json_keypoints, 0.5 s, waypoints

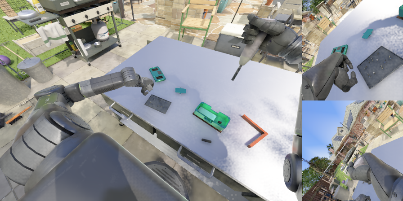R 574 46 443, -38 92 9, 92 38 2, 0, tips 36 63 103, 20 35 75, 5 34 75, -9 28 72, -20 27 69. L 442 343 58, 0 0 -100, -100 3 0, 1, tips 18 -35 106, 18 -59 108, 7 -44 75, -10 -40 66, -21 -39 59. Base. Head 35 50. Camera 84 46 591, 48 37 -80, 58 -82 -3
{"right": {"points": [619.7, -64.1, 431.7, 564.7, 42.5, 442.6, 583.2, 50.1, 443.1], "thumb": [35.6, 63.4, 103.1], "index": [19.5, 35.1, 75.2], "middle": [5.4, 33.6, 74.8], "ring": [-8.7, 28.5, 71.8], "little": [-20.2, 27.3, 69.4]}, "left": {"points": [443.0, 342.5, 178.4, 431.8, 343.3, 58.5, 453.1, 342.6, 58.4], "thumb": [17.6, -35.2, 106.2], "index": [18.3, -59.3, 107.6], "middle": [6.6, -43.6, 74.5], "ring": [-9.7, -40.2, 66.0], "little": [-21.4, -39.4, 59.1]}, "base": [0.0, 0.0, 0.000], "head": [0.614, 0.876]}

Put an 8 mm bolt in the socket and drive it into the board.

{"right": {"points": [619.5, -64.1, 433.1, 564.5, 42.5, 443.2, 583.0, 50.1, 443.7], "thumb": [33.6, 73.7, 96.5], "index": [19.3, 42.4, 51.6], "middle": [5.4, 43.2, 50.8], "ring": [-9.8, 39.5, 46.4], "little": [-22.8, 40.9, 48.3]}, "left": {"points": [431.7, 311.0, 154.9, 423.2, 317.3, 34.9, 440.1, 305.4, 34.9], "thumb": [17.2, -35.6, 106.1], "index": [18.3, -59.5, 107.6], "middle": [6.6, -43.7, 74.7], "ring": [-9.7, -40.2, 66.2], "little": [-21.3, -39.5, 58.8]}, "base": [0.1, -0.1, 0.000]}
